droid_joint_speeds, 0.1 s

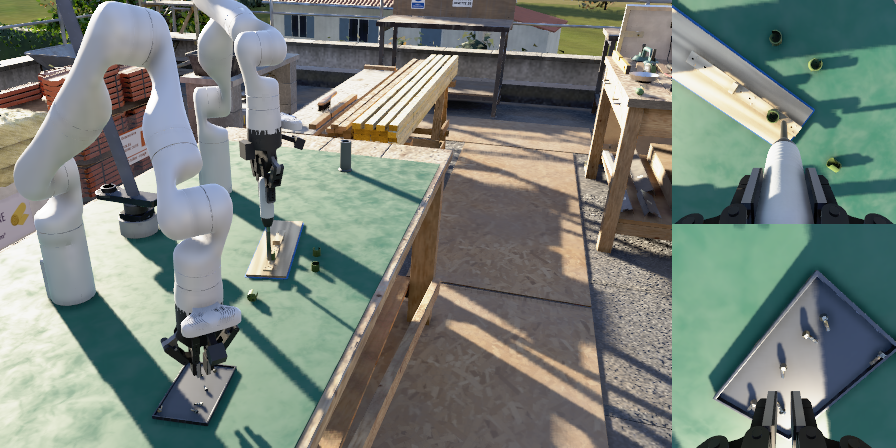R joints -14 46 19 90 -20 57 -2, 491 -514 59, -13 12 -98, -68 -73 0, 10. L joints 55 37 12 72 -8 71 -93, 427 -86 209, 1 -1 -100, 76 -64 1, 32. Camera 958 -1223 702, -28 86 -42, 95 31 1

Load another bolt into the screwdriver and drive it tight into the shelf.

[0.02, 0.04, 0.01, 0.04, -0.02, -0.10, -0.04, 0.88, 0.00, 0.00, 0.00, 0.00, 0.00, 0.00, 0.00, 1.00]
